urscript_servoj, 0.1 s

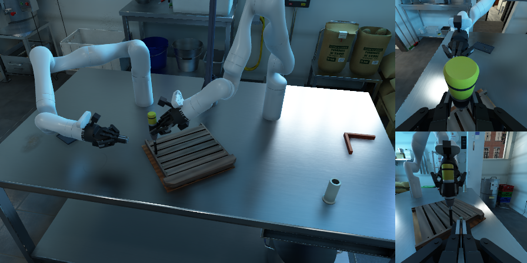R joints -58 88 -61 87 -12 63 118, 520 -257 127, 0 99 -11, 100 0 -1, 2. L joints 23 40 -8 107 -93 37 -43, 482 -125 170, 10 -80 -59, -99 -13 0, 31. Camera 1415 218 914, -78 -15 -61, -19 98 0
servoj([-1.0177, 1.5354, -1.0687, 1.5189, -0.2013, 1.1048, 2.0678]) # right
rq_move(250) # right
servoj([0.3966, 0.6903, -0.1323, 1.8604, -1.6225, 0.6469, -0.7525]) # left
rq_move(161) # left

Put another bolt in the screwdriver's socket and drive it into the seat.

servoj([-1.0102, 1.5351, -1.0728, 1.5483, -0.2058, 1.0609, 2.0714]) # right
rq_move(255) # right
servoj([0.3971, 0.6912, -0.1333, 1.8626, -1.6316, 0.6459, -0.7416]) # left
rq_move(254) # left
